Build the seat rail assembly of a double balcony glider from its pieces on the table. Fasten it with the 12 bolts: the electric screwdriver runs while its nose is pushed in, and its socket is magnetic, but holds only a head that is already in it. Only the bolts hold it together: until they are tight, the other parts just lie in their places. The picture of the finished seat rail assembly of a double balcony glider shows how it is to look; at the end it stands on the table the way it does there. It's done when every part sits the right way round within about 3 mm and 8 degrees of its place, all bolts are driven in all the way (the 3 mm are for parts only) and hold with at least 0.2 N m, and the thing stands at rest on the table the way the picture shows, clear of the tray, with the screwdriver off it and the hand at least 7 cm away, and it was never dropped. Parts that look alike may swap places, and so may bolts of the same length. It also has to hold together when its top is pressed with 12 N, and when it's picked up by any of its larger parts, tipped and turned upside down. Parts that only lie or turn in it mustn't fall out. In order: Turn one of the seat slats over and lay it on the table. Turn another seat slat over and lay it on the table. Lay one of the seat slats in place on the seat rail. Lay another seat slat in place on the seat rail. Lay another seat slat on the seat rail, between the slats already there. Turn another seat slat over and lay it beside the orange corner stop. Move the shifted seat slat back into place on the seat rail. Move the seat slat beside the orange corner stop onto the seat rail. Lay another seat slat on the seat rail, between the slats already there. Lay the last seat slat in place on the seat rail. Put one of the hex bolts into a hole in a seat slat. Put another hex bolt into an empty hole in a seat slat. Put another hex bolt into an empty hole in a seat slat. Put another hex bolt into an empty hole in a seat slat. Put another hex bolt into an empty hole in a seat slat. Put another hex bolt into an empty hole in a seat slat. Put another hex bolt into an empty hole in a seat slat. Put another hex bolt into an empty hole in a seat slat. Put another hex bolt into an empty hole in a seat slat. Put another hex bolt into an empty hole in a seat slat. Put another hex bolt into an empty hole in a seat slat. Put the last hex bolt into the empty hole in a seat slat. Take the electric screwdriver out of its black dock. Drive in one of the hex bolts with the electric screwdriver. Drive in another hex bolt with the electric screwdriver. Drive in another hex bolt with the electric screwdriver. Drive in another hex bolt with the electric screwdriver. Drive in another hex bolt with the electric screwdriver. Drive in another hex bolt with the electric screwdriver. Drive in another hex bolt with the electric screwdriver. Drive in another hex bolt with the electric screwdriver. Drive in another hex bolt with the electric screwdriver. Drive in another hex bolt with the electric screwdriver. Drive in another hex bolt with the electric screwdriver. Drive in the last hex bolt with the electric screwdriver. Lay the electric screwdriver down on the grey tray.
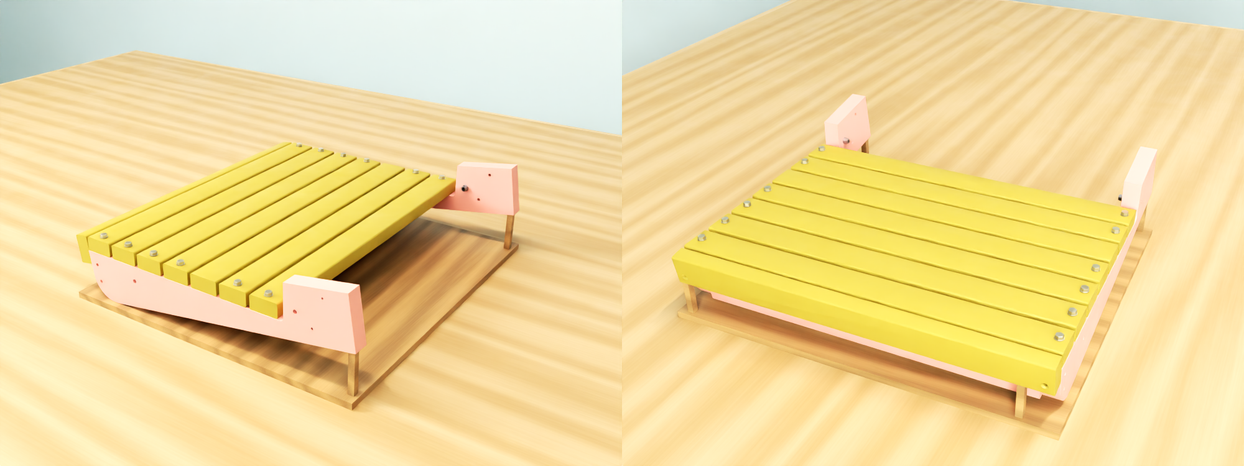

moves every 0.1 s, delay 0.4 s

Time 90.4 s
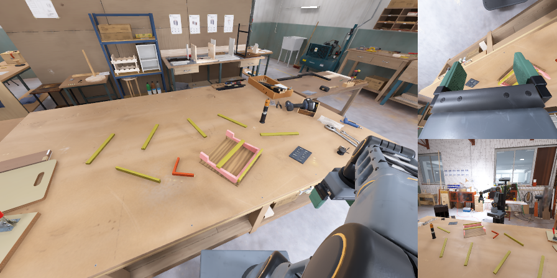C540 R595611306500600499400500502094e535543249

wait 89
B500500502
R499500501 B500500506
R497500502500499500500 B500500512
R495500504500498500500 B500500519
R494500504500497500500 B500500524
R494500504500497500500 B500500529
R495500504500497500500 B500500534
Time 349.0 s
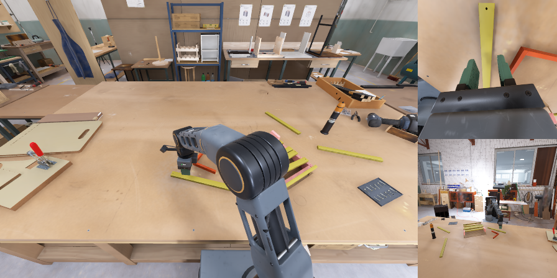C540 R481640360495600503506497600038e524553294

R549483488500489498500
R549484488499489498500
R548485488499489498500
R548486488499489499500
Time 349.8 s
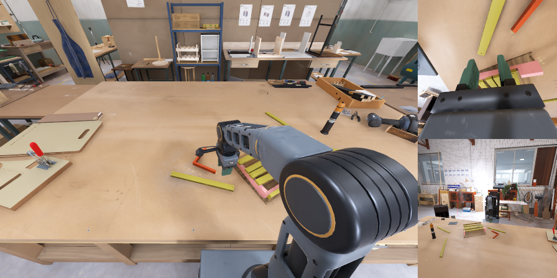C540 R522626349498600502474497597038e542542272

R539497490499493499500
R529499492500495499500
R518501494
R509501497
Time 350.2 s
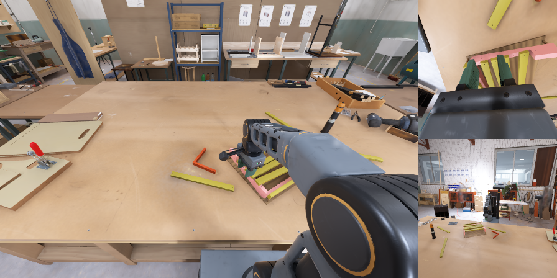C540 R545621342499600501457499590038e545541262

hold
hold
hold
hold
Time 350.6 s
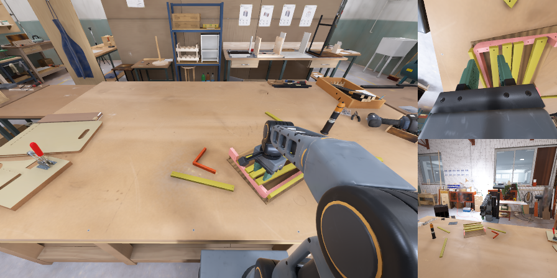C540 R556621339499600501452499588038e545541260

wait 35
R501500501
R504502503
R509504506
R515506510
R521508514500501500500
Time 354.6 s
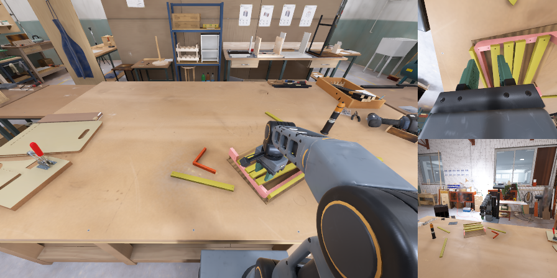C540 R556621339499600500452499588038e545541260

R526510517
R530512519500502499500
R533513519
R533515520500502500500
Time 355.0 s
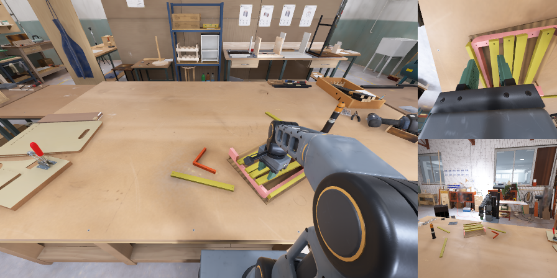C540 R563623343499600500452499588038e547542266

R532516520
R529517520500502499500
R525518518
R522519516501501500500
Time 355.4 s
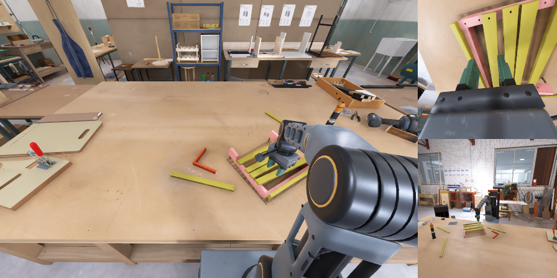C540 R576629351499600500455500589038e552544279

R517517512501501500500
R511515508
R506512505
R503509502
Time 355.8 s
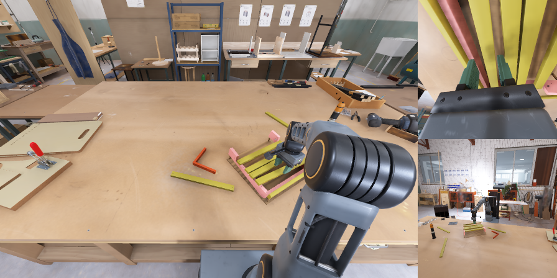C540 R587636358500600500456500590038e557548287

R501505500
R500503500
R499502500
hold
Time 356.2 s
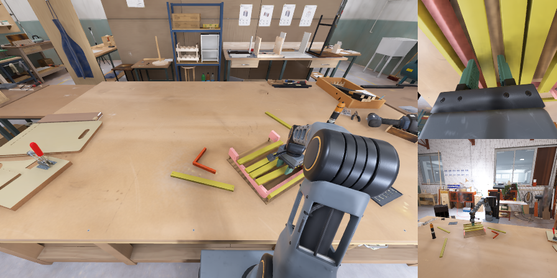C540 R591642362499600500457500590038e561551294

hold
hold
hold
hold
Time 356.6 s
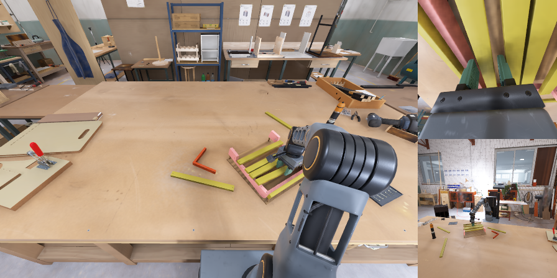C540 R591643362500600500457500590038e561551294

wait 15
R500500500500500500462
hold
hold
hold
hold
hold
R500499500
R501498500
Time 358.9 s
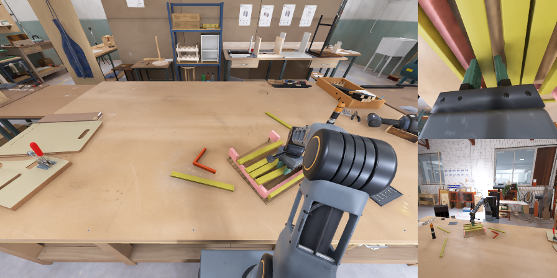C540 R591643362500600500457500590026e561551294

R501497499
R502497497500498500500
R503498495500496500500
R503498495500496500500
R503499496500497500500
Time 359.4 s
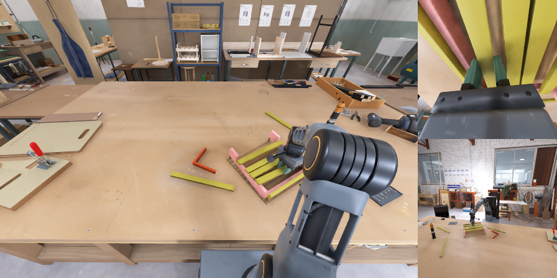C540 R591643361500600500457500590026e561551294

R502499498500498500500
hold
hold
hold
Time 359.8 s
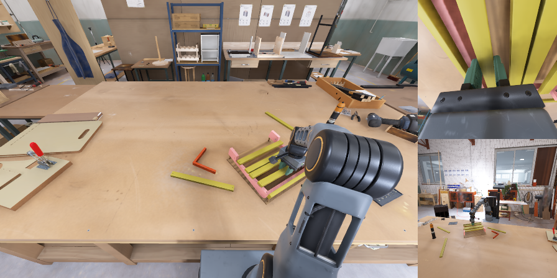C540 R592642359500600500452500588026e561551293

R500500500
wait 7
R500500500
R500501500
R500503500
R500504500
R500503500
R500500500
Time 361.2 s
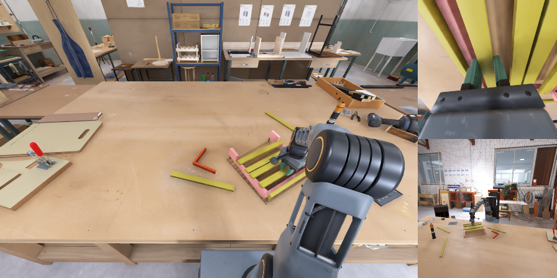C540 R593642359500600500451499587026e561551293

hold
hold
hold
hold
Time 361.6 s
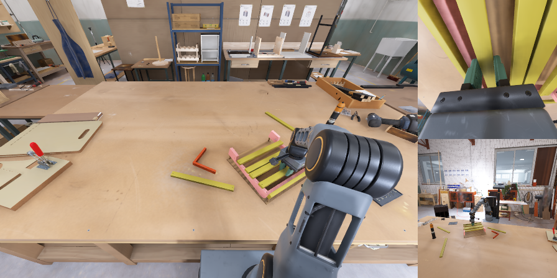C540 R593643359500600500451499587026e561551293

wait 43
R500500500500500500514
R500500500500500500510
hold
hold
hold
R500497500
R499493500
R495489498500501502500
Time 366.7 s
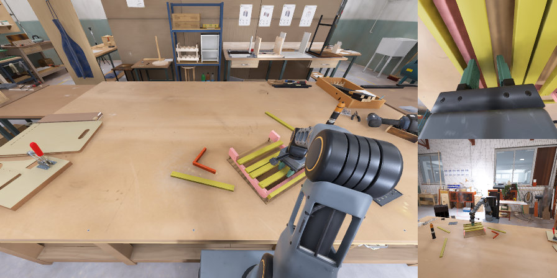C540 R593643359500600500451499587036e561551293

R490486496500503504510
R481484494500507508500
R470485493501510512500
R461488490500513517500
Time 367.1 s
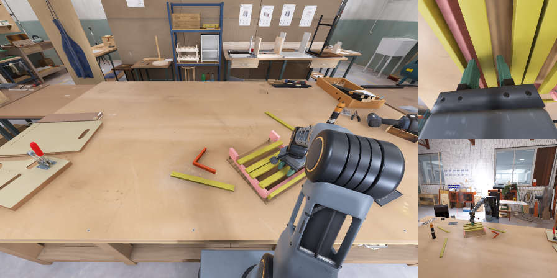C540 R592641359499600500452499588036e561551292

R456490488499516519500
R452492488499517520500
R451493488498517520500
R452495489497517520500
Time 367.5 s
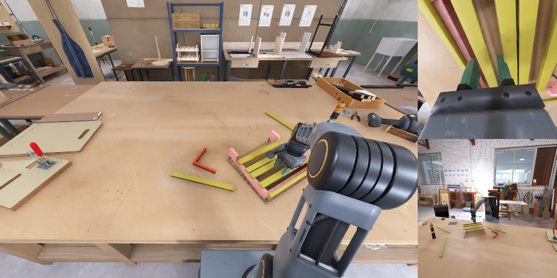C540 R580634356482598502466491594043e557547286

R453497490497517520500
R453498490496517520500
R454500489495517519500
R459503490496514516500
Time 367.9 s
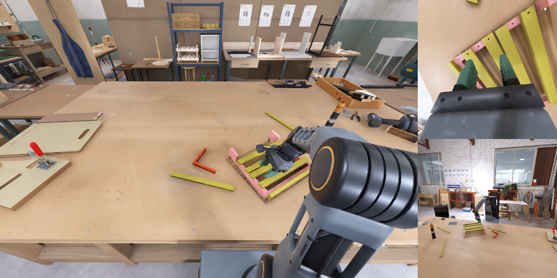C540 R561632351459591507491488599046e554545281

R466505492496511512500
R476505495497507508500
R485505496499504505500
R494503498
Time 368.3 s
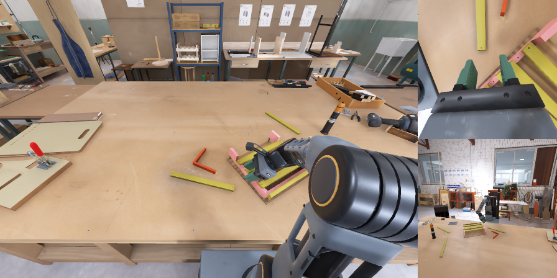C540 R539631347437576517520496598046e550543274

hold
hold
R500500500
hold
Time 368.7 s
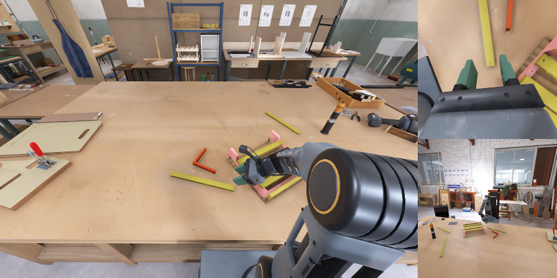C540 R532633345432571520528500596046e549543273

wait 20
R499500500499500500500
R496502501498500499500
R490504502496499497500
R482506504492497493500
R474509505488496488500
R468512506485495482500
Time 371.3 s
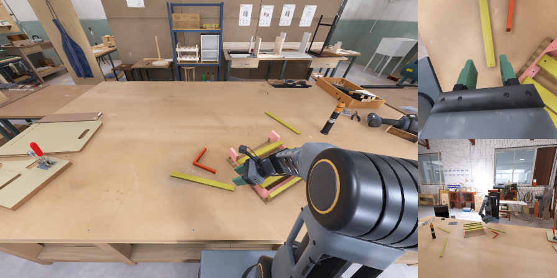C540 R531634345432571518528501596046e549543274

R465514507485496478500
R464516510489497475500
R464517511494499475500
R465517511500500476500
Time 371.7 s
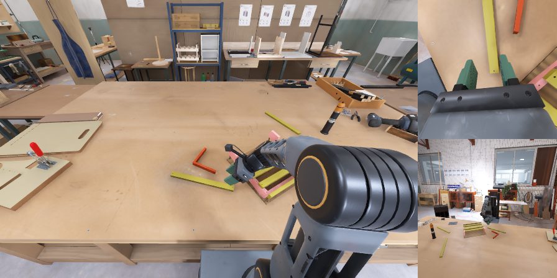C540 R521638347446584502523513596046e546544280

R468518510505500478500
R473519509507500483500
R479518508506501489500
R487516505504501494500
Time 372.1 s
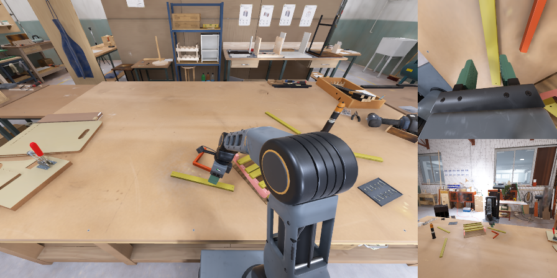C540 R505645352480598491526514596046e536548290

R493512502502500497500
R497508501501500499500
R499505501
hold
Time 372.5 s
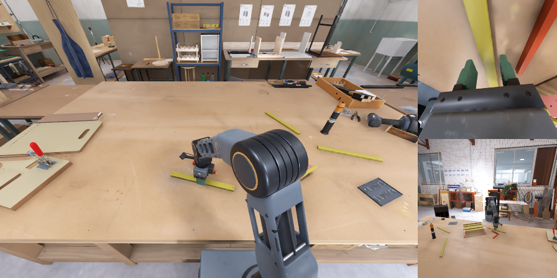C540 R496653355499600499528501596046e527552295

hold
hold
hold
hold
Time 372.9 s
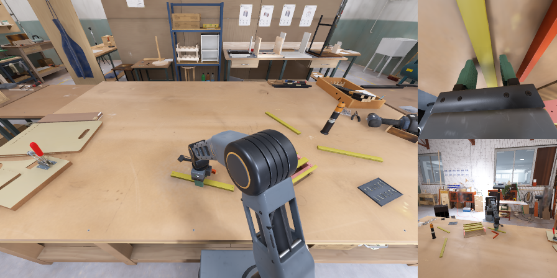C540 R495655356500600500528500596046e526553296

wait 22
R500500500500500500460
R500500500500500500460
R500500500500500500460
R500500500500500500460
R500500500500500500465
hold
hold
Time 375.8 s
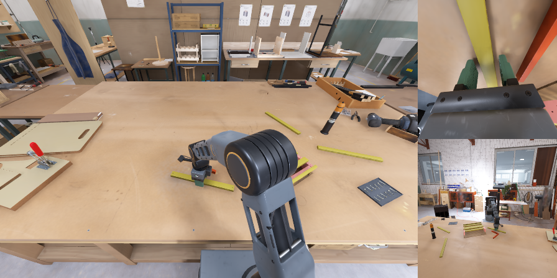C540 R495655355500600500528500596034e526553296

R500498500
R500496500
R501491500
R502485500
R506476501500499500500
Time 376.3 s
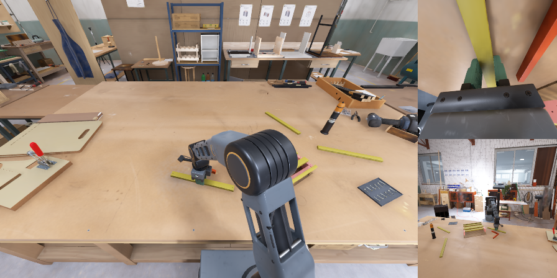C540 R495655355500600500528500596026e526553296

R511469503500497500500
R519465506500495500500
R526465510500493500500
R532467513500491500500
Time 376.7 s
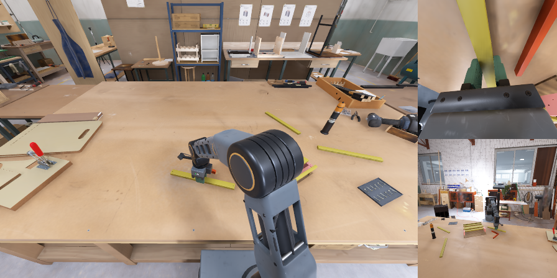C540 R496650355500600500528500596026e527552294

R535471514500489500500
R537476515500488500500
R538479515500488499500
R541484516500488499500
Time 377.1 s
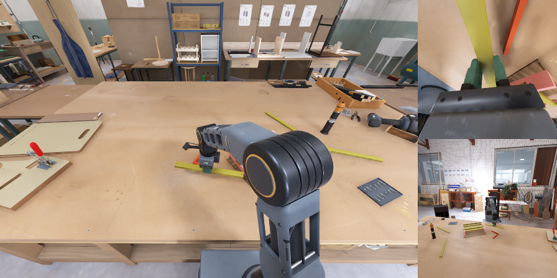C540 R507634359500600500517500599026e534548288

R543488516500488500500
R545493517500488500500
R545495516500488499500
R545497516500487499500
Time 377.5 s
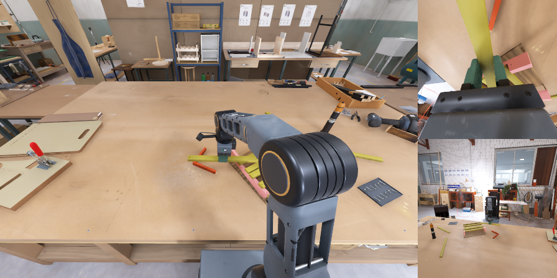C540 R521625365500600500501500600026e538547287

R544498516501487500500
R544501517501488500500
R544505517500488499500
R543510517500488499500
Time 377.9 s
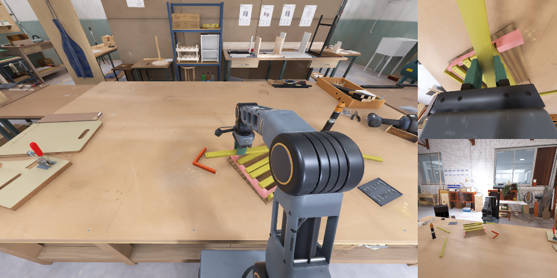C540 R541622372500600500482500598026e543548291

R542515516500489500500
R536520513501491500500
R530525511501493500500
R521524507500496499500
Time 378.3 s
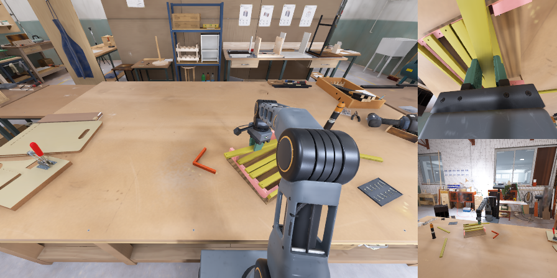C540 R560623379500600500464500593026e549551297

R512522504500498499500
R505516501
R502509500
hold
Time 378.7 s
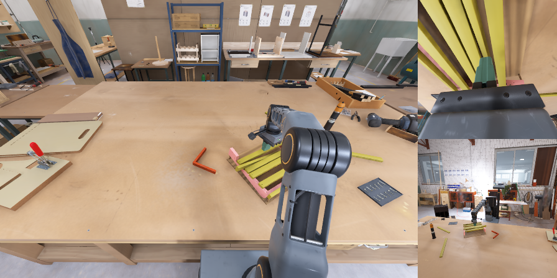C540 R575632384499600500452500588000e556557305

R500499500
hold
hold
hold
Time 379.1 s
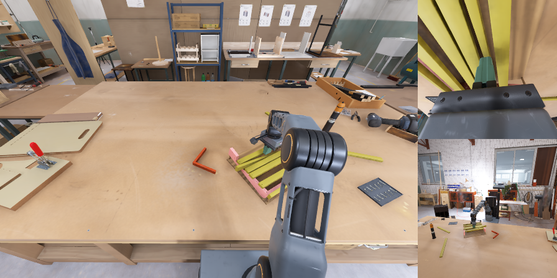C540 R578638385500600500451500587000e558560308

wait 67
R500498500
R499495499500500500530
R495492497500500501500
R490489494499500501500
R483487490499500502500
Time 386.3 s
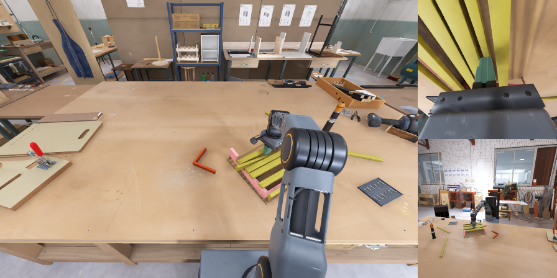C540 R577638385500600500451500587000e558560308

R476488485498500503500
R471490482498499504500
R467492480498500504500
R465495479497500504500
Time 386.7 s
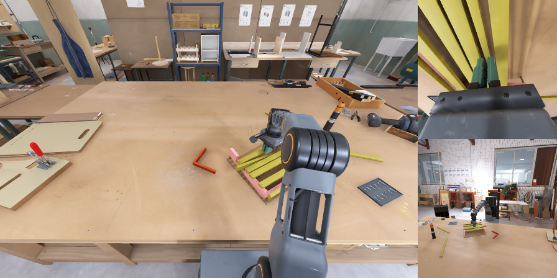C540 R575635384499600500451500587011e557558306

R465499479497500504500
R465502479497500505500
R465504479498500505500
R469506482498500504500
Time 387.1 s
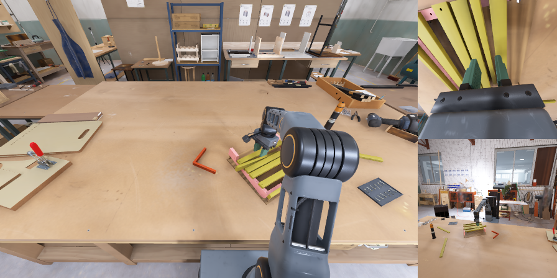C540 R563630376494600497451499587030e552553299

R475507486
R483506491499500502500
R490504495
R496502498
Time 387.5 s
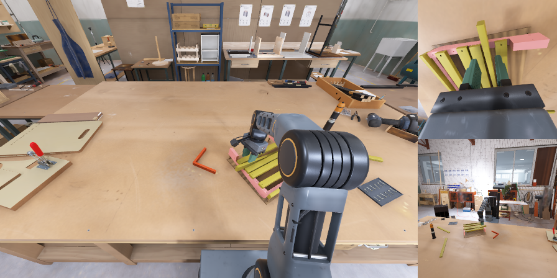C540 R546631366487599493451499587030e547548292

hold
R500500500
hold
hold
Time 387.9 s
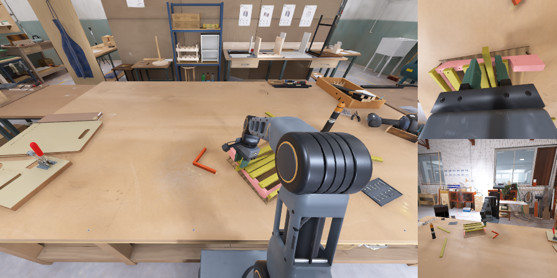C540 R539633363485599492451499587030e546548290

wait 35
R500501500
R500505499499499500500
R500508499
R500511499
R500511499
R500510500
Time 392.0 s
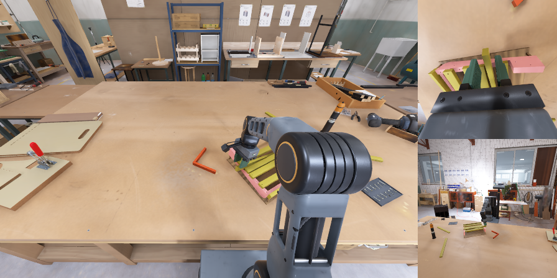C540 R539634363485598492451499587030e546548291

R500509500
R500507500500499500500
R500505500
hold
